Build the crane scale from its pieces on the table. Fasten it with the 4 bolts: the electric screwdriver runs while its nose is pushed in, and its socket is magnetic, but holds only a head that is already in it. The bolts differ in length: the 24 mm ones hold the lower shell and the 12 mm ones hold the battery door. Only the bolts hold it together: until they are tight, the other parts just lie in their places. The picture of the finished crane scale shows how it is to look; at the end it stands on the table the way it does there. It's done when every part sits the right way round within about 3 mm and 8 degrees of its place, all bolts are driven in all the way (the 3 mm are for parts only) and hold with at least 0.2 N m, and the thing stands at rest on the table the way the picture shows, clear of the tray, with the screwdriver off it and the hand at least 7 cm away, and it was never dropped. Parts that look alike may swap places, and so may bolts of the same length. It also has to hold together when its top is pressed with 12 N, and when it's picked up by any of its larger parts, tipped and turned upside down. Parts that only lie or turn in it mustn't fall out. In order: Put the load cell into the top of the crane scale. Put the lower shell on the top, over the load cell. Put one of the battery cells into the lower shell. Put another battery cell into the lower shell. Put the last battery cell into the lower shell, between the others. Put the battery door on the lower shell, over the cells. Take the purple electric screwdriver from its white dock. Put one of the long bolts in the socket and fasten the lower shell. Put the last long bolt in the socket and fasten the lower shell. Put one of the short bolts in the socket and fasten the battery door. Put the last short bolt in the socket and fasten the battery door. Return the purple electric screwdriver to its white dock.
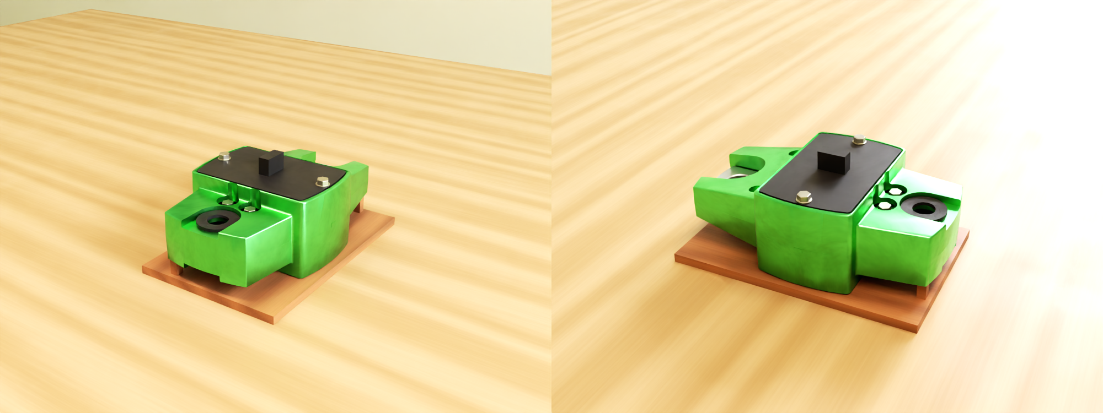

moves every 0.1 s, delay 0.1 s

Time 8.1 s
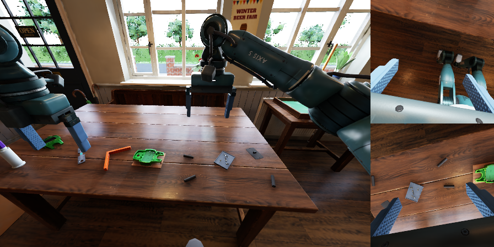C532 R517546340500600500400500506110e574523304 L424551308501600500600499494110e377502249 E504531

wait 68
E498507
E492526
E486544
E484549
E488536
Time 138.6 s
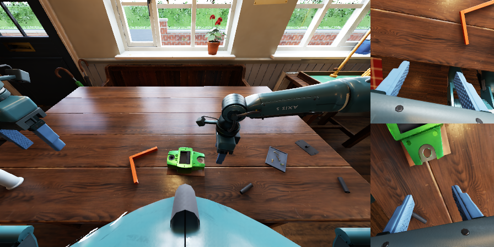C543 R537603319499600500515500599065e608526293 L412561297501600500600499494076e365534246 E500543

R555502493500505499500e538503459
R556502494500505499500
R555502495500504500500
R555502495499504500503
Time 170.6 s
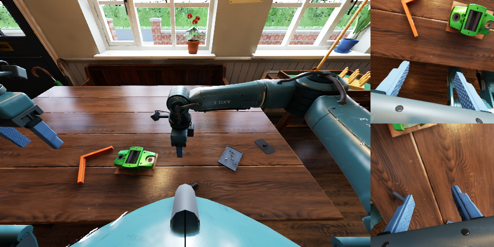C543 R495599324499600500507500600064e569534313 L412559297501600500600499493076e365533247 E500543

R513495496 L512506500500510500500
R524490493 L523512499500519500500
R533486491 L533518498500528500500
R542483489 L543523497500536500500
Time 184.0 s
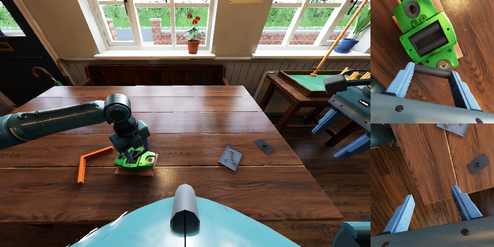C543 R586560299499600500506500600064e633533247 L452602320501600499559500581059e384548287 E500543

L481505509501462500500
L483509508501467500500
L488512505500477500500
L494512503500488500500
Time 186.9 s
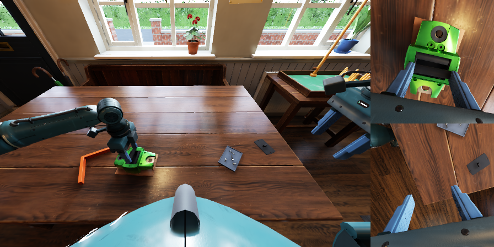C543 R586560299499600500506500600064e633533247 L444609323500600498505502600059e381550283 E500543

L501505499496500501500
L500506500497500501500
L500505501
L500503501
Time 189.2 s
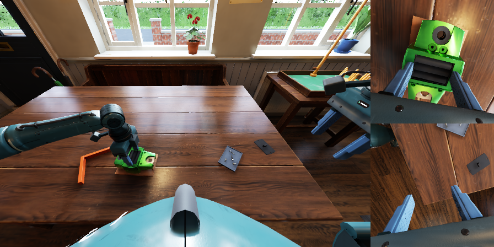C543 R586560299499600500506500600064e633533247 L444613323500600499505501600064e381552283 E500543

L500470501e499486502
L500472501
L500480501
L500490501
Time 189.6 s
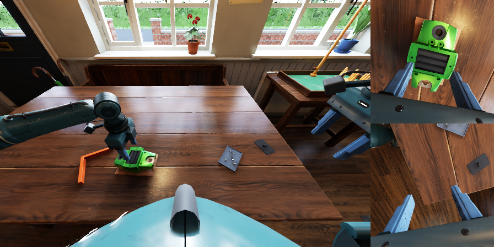C543 R586560299499600500506500600064e633533247 L444602324500600499505500600064e381547283 E500543

hold
hold
L500500500
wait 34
R500500500500500500503
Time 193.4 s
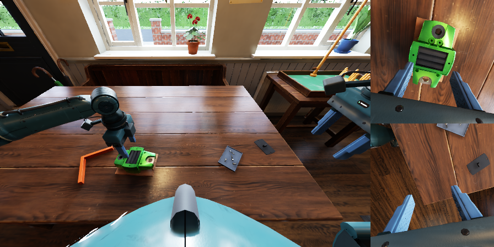C543 R586560299499600500506500600064e633533247 L444600324500600499505501600064e381547283 E500543

R501503503500499500500 L497497498500503500500
R503507508500498499491 L494492495500506500500
R504514515500496499500 L488484490500511500500
R505522522500495500485 L482476486500518500500
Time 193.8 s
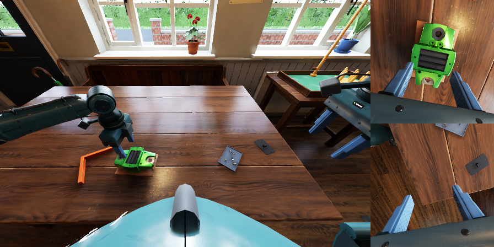C543 R587563302500600500504500600058e633533248 L442597322500600499513501599064e379545281 E500543

R508529529500493500500 L474469481500524500500
R511533534500492500494 L470465478500527500500
R512536537500491500500 L469463475499528500500
R513537538501490500494 L469462474499529500500
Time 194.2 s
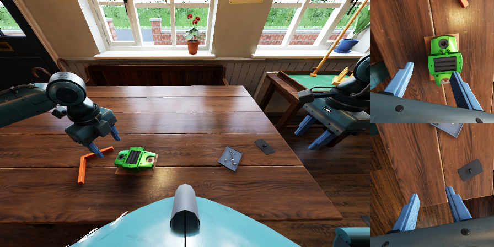C543 R591576316500600499493501600046e632534254 L430583313501600500548500588064e371540268 E500543

R513537538501490500500 L469462475499529500500
R512537538501491500495 L468463475500529500500
R511536538501491500500e491502526 L470466477500526501500
R511536539501491500494 L474470480499523501500
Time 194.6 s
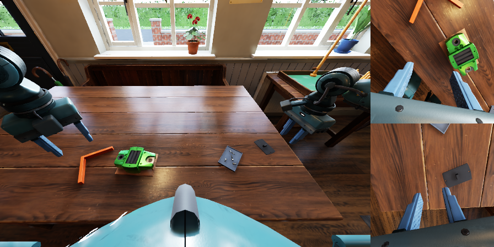C543 R596592331500600499479501598035e629536264 L418568303501600501579499561064e366536252 E500543

R511535538501491500500 L481477486499518500500
R511536536501491500500 L487485491499512500500e499503490
R509533528501493500500e488507523 L493493495
R506531520501495500500 Le500502500
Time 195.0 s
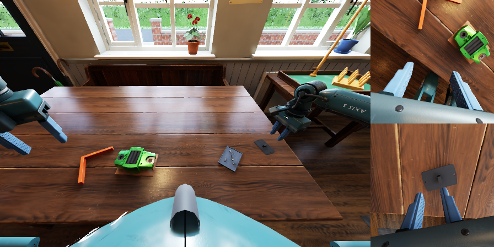C543 R600606345499600499468500595029e624540275 L412561298501600500589499546064e365535247 E500543

R503524512501497500500 L500499500500500500500
R501520505500499499503e496505506
R501509502
R500503500501500500495
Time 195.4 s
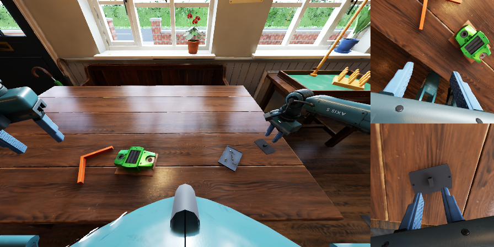C543 R601614348500600500466500594032e622541278 L412560298501600500589499545064e365535247 E500543

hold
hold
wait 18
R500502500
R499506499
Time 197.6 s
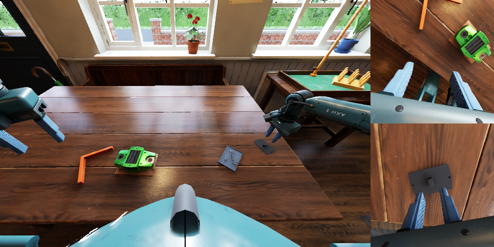C543 R601614348500600501466499594027e622541278 L412560298501600500589499546064e365535247 E500543

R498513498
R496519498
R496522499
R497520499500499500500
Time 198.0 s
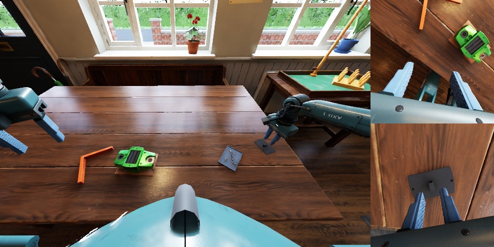C543 R600620348500600500465500594027e621543279 L412560298501600500589499546064e365535247 E500543

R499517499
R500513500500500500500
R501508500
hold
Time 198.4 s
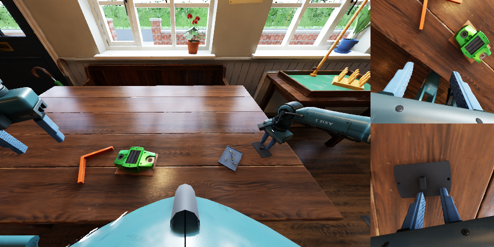C543 R599626348500600500465500594027e620546280 L412560298501600500589499546064e365535247 E500543

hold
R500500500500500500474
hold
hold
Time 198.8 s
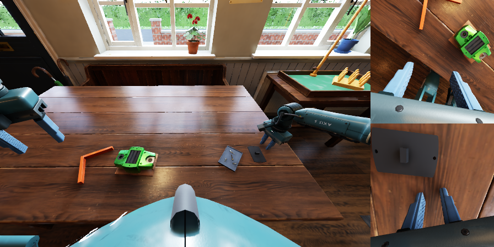C543 R600627347500600500465500594025e620546280 L412560298501600500589499546064e365535247 E500543

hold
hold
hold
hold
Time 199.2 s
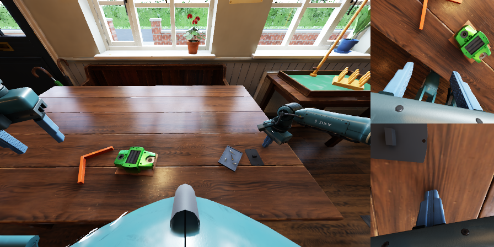C543 R600627347500600500465500594000e620546280 L412560298501600500589499546064e365535247 E500543

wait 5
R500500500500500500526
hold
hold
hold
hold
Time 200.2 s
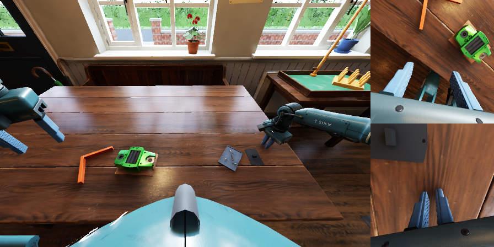C543 R600627347500600500465500594022e620546280 L412560298501600500589499546064e365535247 E500543

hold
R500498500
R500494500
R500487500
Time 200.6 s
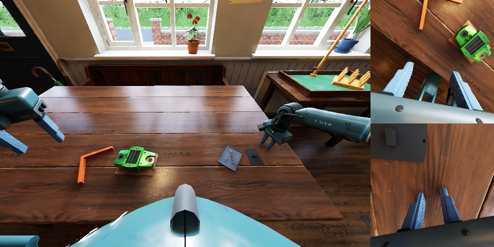C543 R600626347500600500465500594026e620545280 L412560298501600500589499546064e365535247 E500543

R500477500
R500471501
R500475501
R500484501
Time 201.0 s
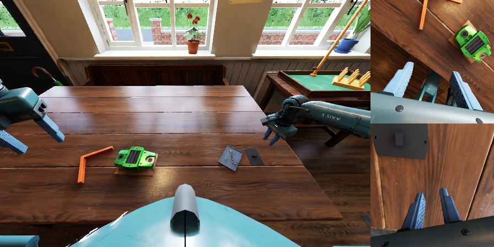C543 R600617348500600501465499594026e622543278 L412560298501600500589499546064e365535247 E500543

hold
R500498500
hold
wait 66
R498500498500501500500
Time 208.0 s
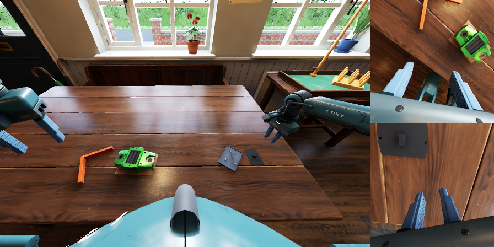C543 R600614348500600500465500594026e622542278 L412560298501600500589499546064e365535247 E500543

R494499496500502500500
R488497491500505500500
R481495485500509500500
R473492478500513500500
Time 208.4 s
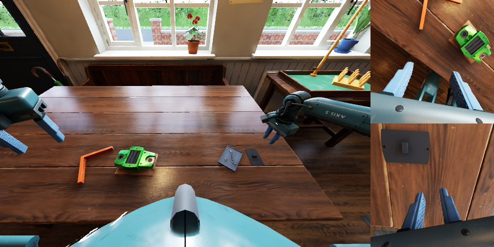C543 R595613344500600500472500596026e623541276 L412560298501600500589499546064e365535247 E500543

R467490474500515500500
R467494474500515500500e503495495
R472502478500513500500
R480509486499509501500
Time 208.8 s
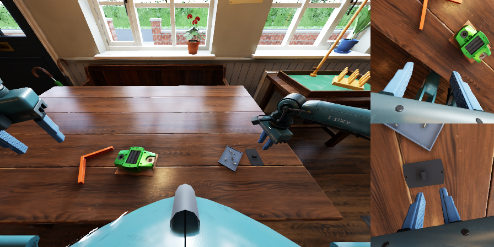C543 R583611335500600501490499599026e624540274 L412560298501600500589499546064e365535247 E500543

R490512493499505501500
R497509498
R500505500 L500500500
hold
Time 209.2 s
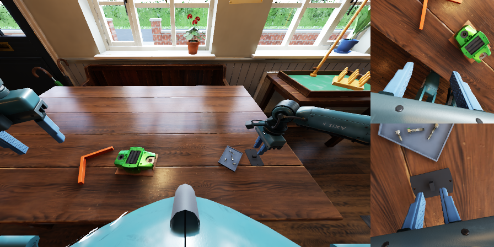C543 R580615332500600500497500600026e624541274 L412561298501600500589499546064e365535247 E500543

R500500500
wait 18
R500501500
R500504500
R500509500
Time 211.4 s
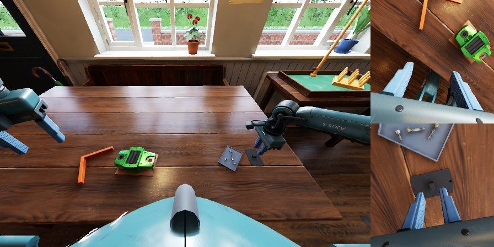C543 R580615332499600500496500600026e624541274 L412561298501600500589499546064e365535247 E500543

R501515500
R501520500
R501520499
R501518499
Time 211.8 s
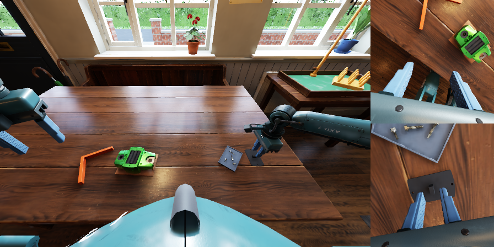C543 R580621332499600500496500600026e624543275 L412561298501600500589499546064e365535247 E500543

R500514500
R500509501
R500505500
hold
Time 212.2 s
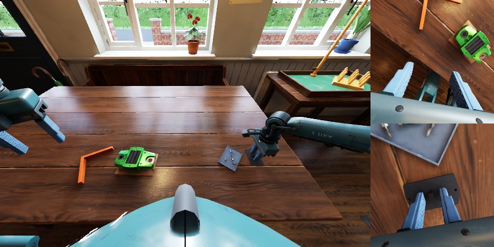C543 R580627332499600500496500600026e623545276 L412561298501600500589499546064e365535247 E500543

R500500500
R500499500500499500474
hold
R500500500500500500500
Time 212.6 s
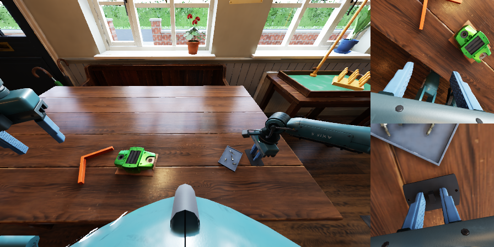C543 R580627332499600500496500600021e623546276 L412561298501600500589499546064e365535247 E500543

hold
hold
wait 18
R500499500
R500494500
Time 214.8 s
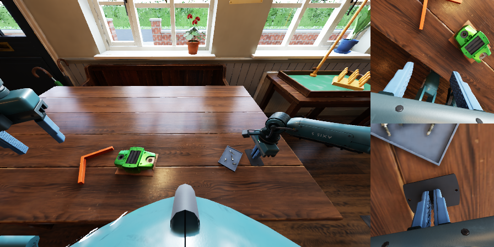C543 R580627332499600500496500600007e623546276 L412561298501600500589499546064e365535247 E500543

R500486500
R498473500
R492464499
R477464498500501500500e497487507
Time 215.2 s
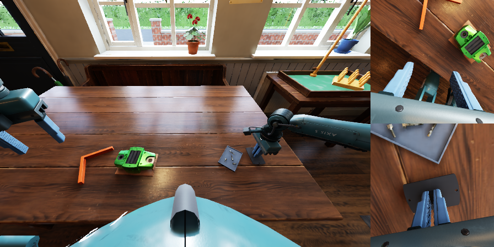C543 R579619332499600500496500600007e624543274 L412561298501600500589499546064e365535247 E500543

R463471497
R453481496499502499500
R449490494
R446496493500502500500
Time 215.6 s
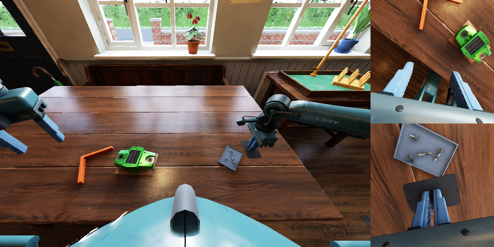C543 R564608330500600500498500600007e618539283 L412560298501600500589499546064e365535247 E500543

R445498494500502501500e473499531
R445498495500502501500
R445498495500502500500
R446498494500502500500
